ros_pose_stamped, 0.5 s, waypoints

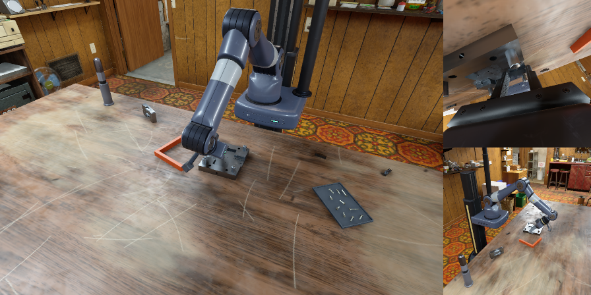R 489 -44 793, -70 -13 -70, 4 -99 14, 37. Base. Camera 1108 249 1318, -74 -32 -60, -41 91 2
pose: {position: {x: 0.4889, y: -0.0439, z: 0.7925}, orientation: {x: 0.923, y: -0.008, z: -0.379, w: 0.072}}
gripper: {position: 0.0375}
base: {forward: 0.0000, left: 0.0000, turn_left: 0.000}

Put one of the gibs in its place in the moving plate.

pose: {position: {x: 0.4872, y: -0.0461, z: 0.7889}, orientation: {x: 0.923, y: -0.008, z: -0.377, w: 0.073}}
gripper: {position: 0.0280}
